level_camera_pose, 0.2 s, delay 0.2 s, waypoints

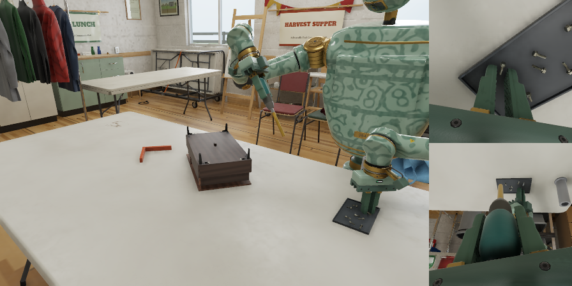R 161 192 909, 37 82 -43, 54 19 82, 34. L 452 500 724, 0 100 0, -100 0 -3, 11. Base. Camera 515, 0 36 93, 100 1 0
R540548477537582457554519582034 L613625431500600500400500497011 B500500500

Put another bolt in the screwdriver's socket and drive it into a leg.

R540548477537582456554519582000 L613625431500600500400500497000
